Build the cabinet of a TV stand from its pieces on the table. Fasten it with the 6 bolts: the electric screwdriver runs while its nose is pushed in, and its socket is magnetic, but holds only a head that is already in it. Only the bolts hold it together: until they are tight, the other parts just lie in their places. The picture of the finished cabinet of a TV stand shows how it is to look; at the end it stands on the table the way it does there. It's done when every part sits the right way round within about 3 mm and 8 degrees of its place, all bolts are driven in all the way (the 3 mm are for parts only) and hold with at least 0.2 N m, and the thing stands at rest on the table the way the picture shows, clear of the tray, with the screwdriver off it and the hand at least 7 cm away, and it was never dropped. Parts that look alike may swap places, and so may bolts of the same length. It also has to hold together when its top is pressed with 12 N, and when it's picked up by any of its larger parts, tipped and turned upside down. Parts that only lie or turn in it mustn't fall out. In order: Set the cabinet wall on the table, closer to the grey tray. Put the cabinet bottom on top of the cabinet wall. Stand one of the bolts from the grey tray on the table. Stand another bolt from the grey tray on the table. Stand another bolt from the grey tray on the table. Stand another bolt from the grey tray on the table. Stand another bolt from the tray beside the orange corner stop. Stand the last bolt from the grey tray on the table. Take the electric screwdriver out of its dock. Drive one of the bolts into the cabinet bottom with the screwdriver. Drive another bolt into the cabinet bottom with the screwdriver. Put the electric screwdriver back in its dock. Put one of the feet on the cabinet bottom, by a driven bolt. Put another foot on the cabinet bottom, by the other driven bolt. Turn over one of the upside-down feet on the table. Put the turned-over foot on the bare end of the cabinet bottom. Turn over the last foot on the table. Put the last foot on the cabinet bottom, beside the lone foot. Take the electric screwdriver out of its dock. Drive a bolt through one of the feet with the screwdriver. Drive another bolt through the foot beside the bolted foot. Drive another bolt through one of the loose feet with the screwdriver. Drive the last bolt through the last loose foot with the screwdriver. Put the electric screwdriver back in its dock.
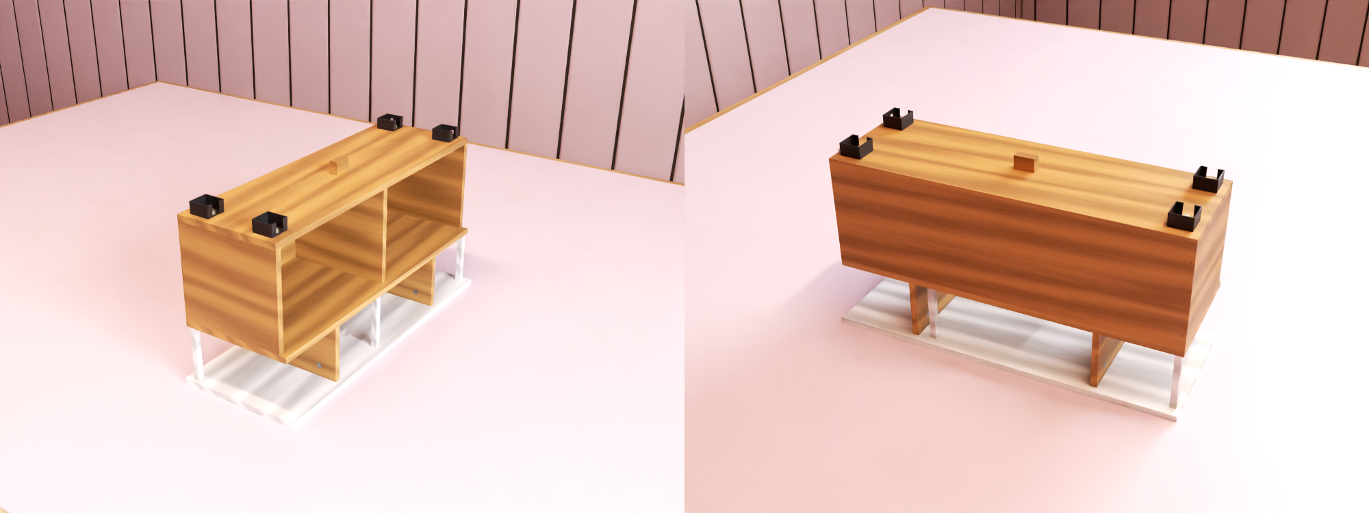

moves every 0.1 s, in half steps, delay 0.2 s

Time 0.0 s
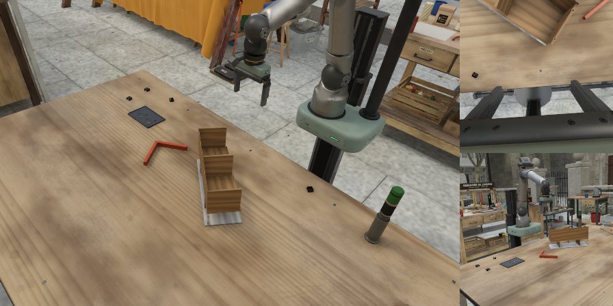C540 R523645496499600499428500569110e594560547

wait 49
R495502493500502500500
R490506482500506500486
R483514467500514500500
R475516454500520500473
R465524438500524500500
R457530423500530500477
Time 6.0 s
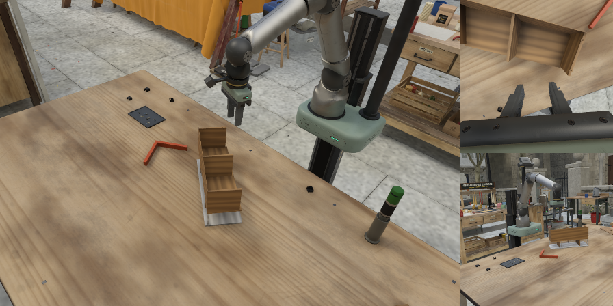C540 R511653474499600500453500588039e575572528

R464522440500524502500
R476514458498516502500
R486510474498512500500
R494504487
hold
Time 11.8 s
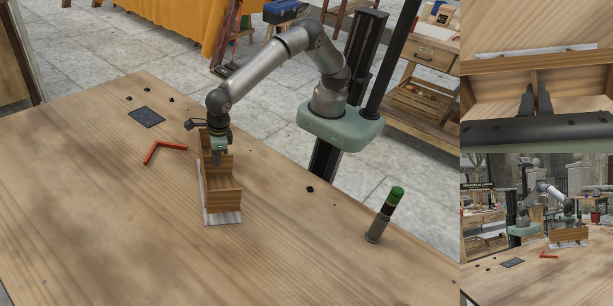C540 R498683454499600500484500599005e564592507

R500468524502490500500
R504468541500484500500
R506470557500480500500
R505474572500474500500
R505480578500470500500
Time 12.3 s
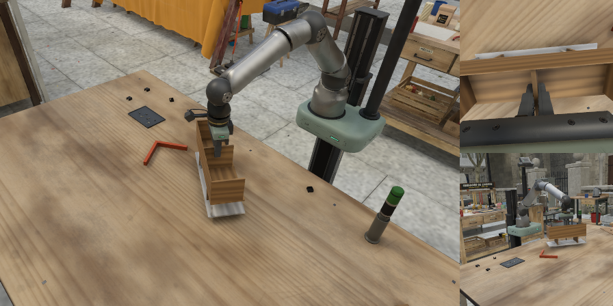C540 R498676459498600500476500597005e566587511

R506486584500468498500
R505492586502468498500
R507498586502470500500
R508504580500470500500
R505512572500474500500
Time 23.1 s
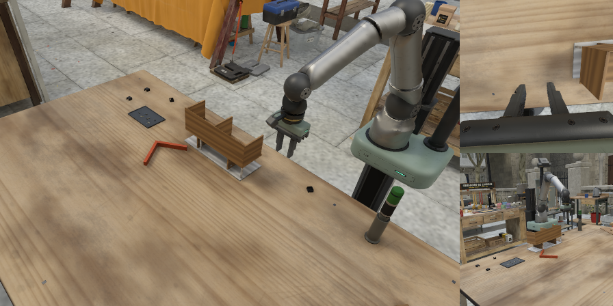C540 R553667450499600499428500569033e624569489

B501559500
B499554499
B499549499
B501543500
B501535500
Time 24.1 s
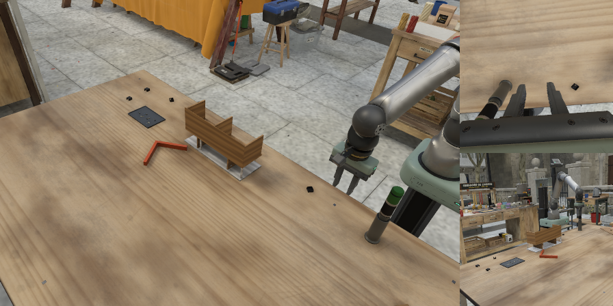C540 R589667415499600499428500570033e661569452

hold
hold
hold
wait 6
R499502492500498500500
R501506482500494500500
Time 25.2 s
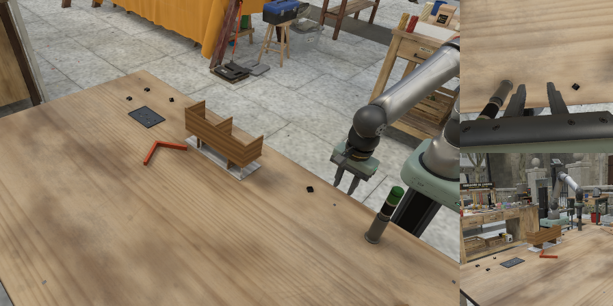C540 R589667415499600499428500570033e661569451

R501512466500488500500
R503516450500482500500
R504520432500478500500
R504524420500474500500
R503528411500470500500
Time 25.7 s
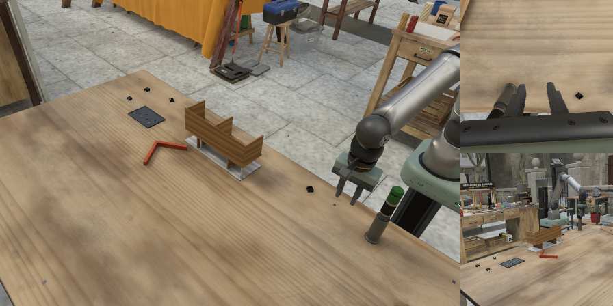C540 R589670406499600499421500561033e659571448

R504530408500468500500
R504530404500468500500
R504528404500468502503
R504528404498468502500
R504530406498468500496
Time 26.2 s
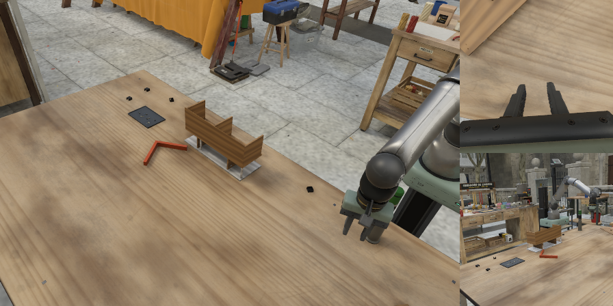C540 R590678380500600500406500535033e652581436

R504532406500468500500
R504532404500468500500
R504530406498468500500
R503528413498472502500
R503522428500476502500
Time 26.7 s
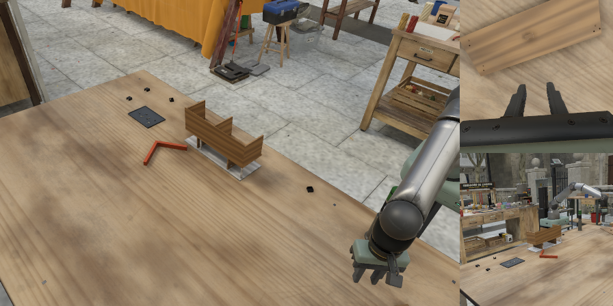C540 R591686353501600499400501505032e646597421

R503518442500480500500
R502512460500486500500
R502506474498492502500
R500504486498496502500
hold
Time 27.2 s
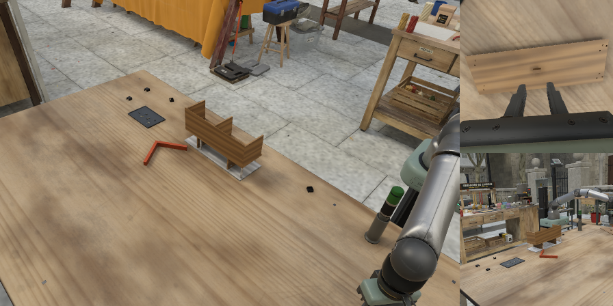C540 R592691338501600499401500486032e644615409

hold
hold
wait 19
R500514500
R498552498
R496592497500498500500
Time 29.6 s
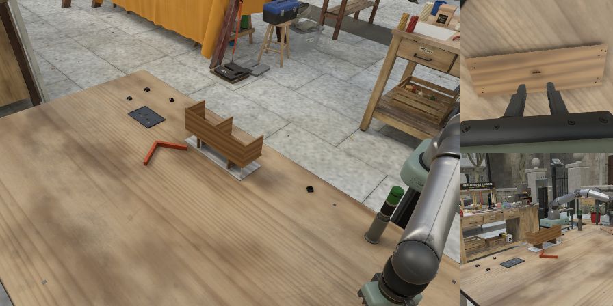C540 R592692336500600498401500484032e644616408

R498592500
R500552500
R500514500500500500500
hold
hold
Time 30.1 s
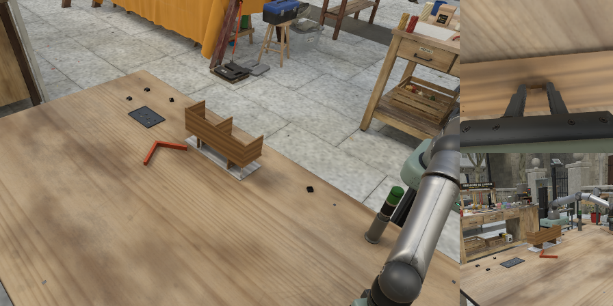C540 R592710336500600499401500483032e642624406

R500500500
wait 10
R500500500500500500468
hold
hold
hold
hold
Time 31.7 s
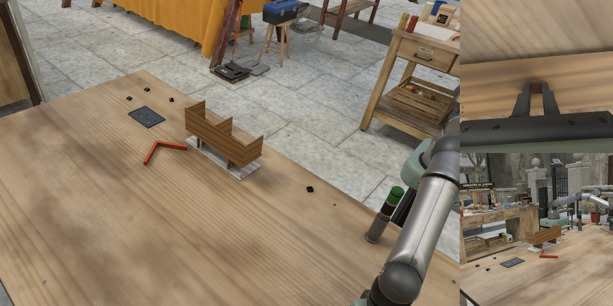C540 R592710336500600499401500483017e642624406

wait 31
R500498500
R500496500
R500490500
R500484500
R504474503500502500500
R507464507500506500500
R510450514500512500500
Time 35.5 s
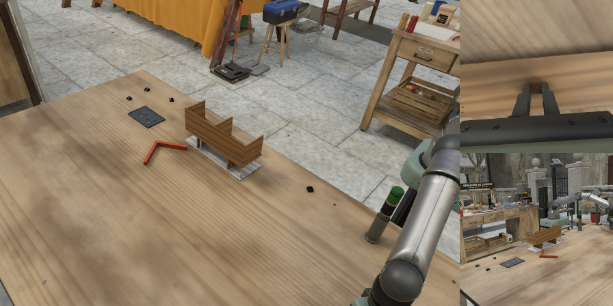C540 R592707336500600499401500484017e643623406

R513442520500516498500
R518434527500522498500
R521430534500530500500
R524428540500536500500
R526428544502540500500
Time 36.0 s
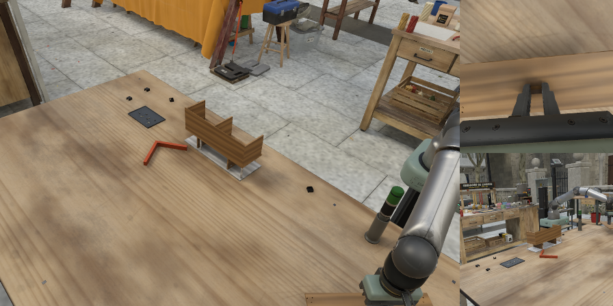C540 R596692341500600498400500500017e646610411

R525432548502546498500
R527434552500548498500
R527438552500548500500
R525442548500546500500
R520452541500540498500
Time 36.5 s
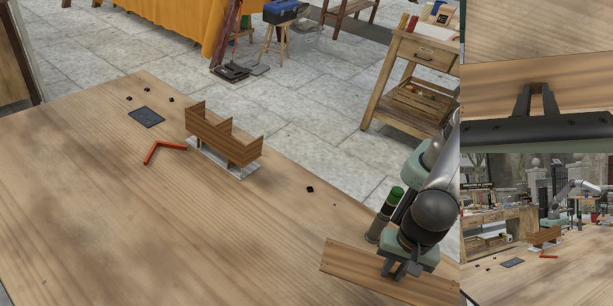C540 R603673355499600498409500542017e655589421

R517460535502532498500
R513470522502522500500
R508480513500514500500
R503492509
R500496502500502500500
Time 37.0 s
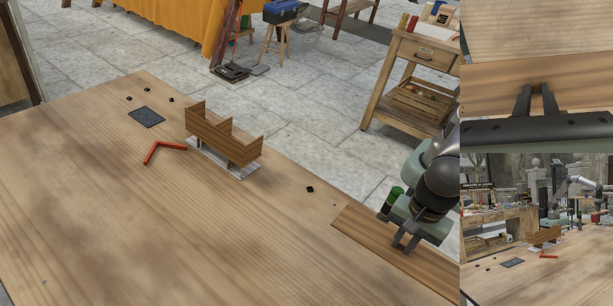C540 R608662364499600499426500568017e664578429

hold
hold
hold
B500497500
B500492500
B500485500
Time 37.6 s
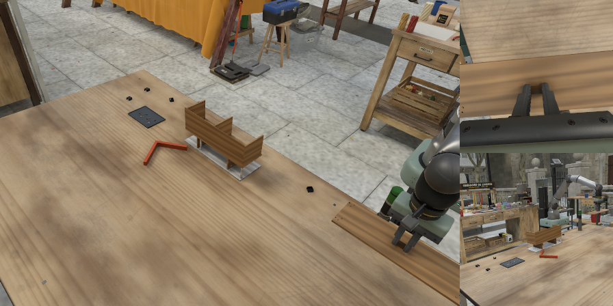C540 R608661364499600499428500569017e665577430

B500478500
B500471500
B500465500
B500459500
B500454500
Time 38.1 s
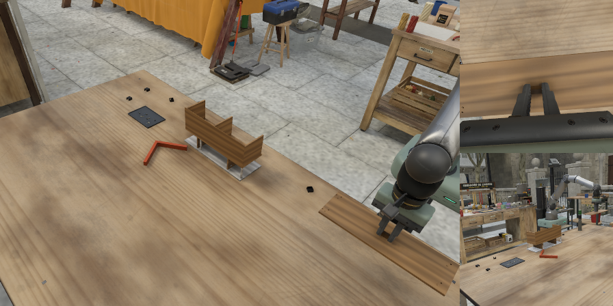C540 R600661372499600499428500569017e658577437

B500449500
B500444500
B500440500
B500437500
B500435500
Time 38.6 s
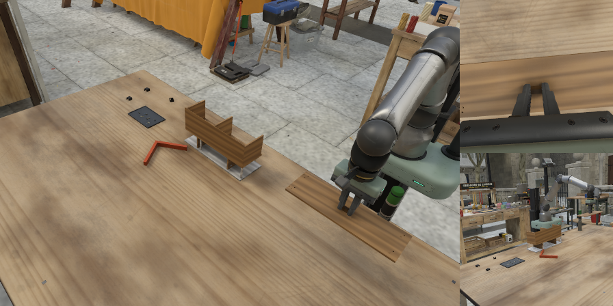C540 R579661392499600499428500569017e639577456

B500433500
B500431500
B500429500
B500429500
B500430500
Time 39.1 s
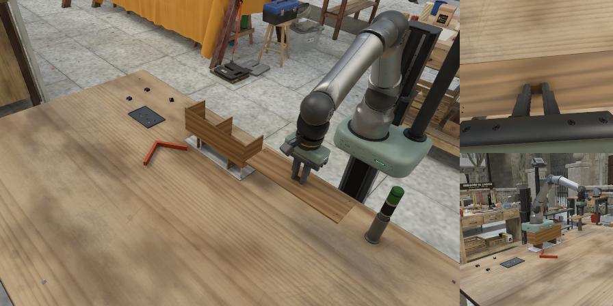C540 R552661419499600499428500569017e612577482

B500432500
B500433500
B500435500
B500439500
B500443500
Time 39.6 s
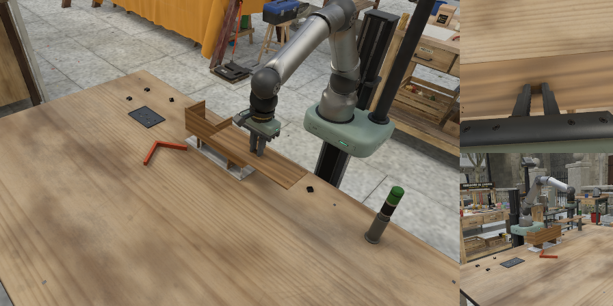C540 R528661443499600499428500569017e584577509

B500447500
B500451500
B500457500
B500463500
B500468500
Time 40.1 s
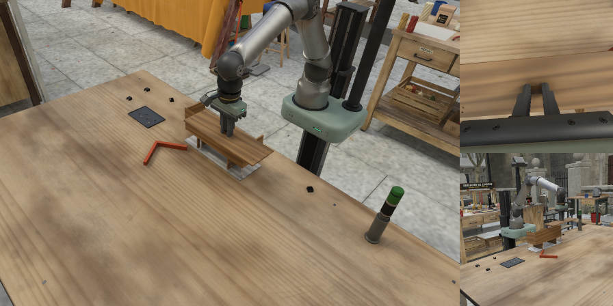C540 R503661467499600499428500569017e562577531

B500474500
B500481500
B500488500
hold
hold
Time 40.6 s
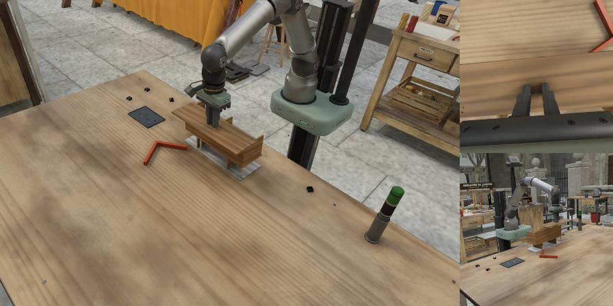C540 R493661477499600499428500569017e550577543

hold
hold
hold
hold
hold
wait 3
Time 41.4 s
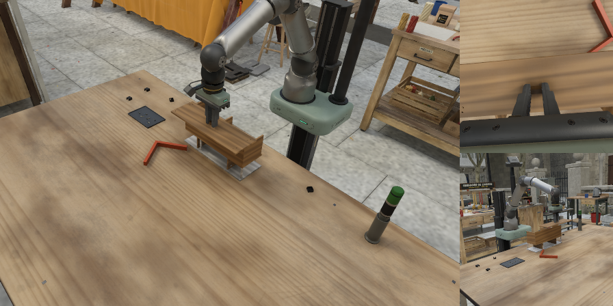C540 R492661478499600499428500569017e549577543

hold
R502500502
R505500509
R507500519
R511500532
R516502543
R522502556
R525504562
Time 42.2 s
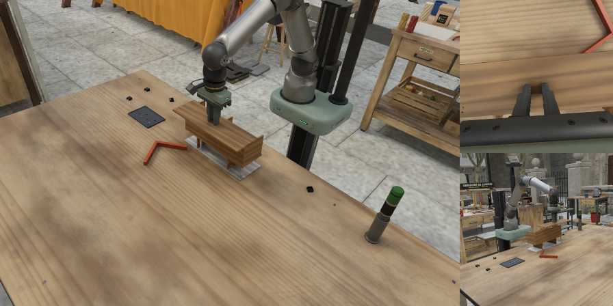C540 R494661482499600499428500569017e551574546

R523506560500502500500
R520508554
R516506543502500500500
R512506530
R507506519
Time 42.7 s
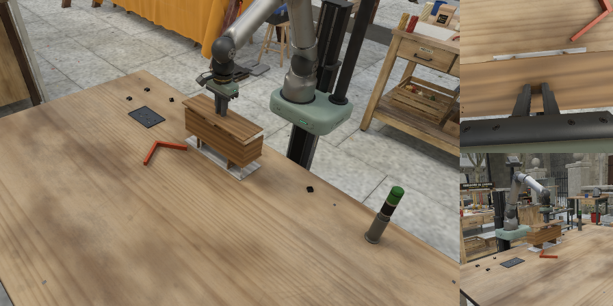C540 R500663496499600498428500570017e558567557

R502504510
hold
hold
hold
hold
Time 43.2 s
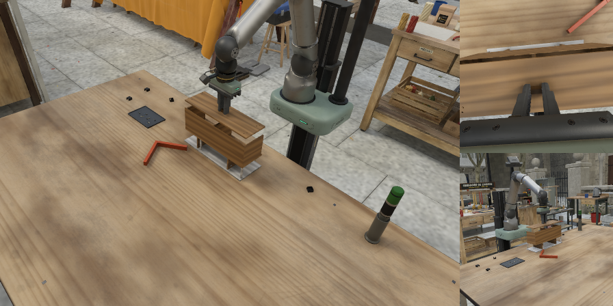C540 R502664503499600499428500570017e560565559

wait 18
R500500500
R500512500
R502528500
R502534500
R500520500
hold
R500498500
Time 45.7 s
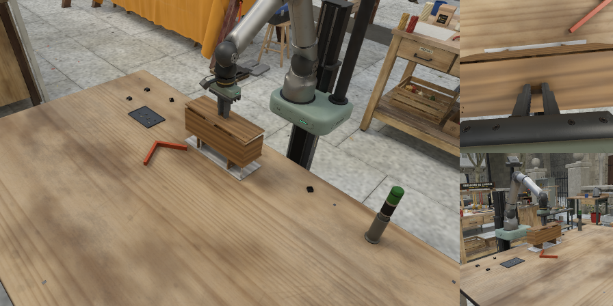C540 R502669503499600499428500570017e558566558

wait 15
R500502500
R500508500
R500514500
R500512500
hold
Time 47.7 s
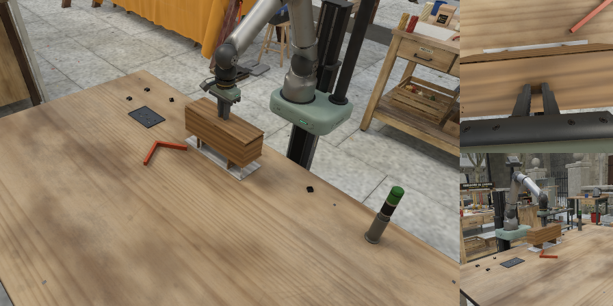C540 R502671503499600499428500570017e558567557

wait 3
R498500498
hold
R498500498
R498500498
hold
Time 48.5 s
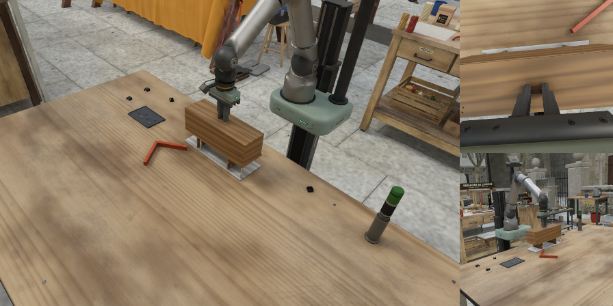C540 R502672502499600499428500570017e557567557

hold
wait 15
R500500500500500502515
R500500500500500502511
hold
hold
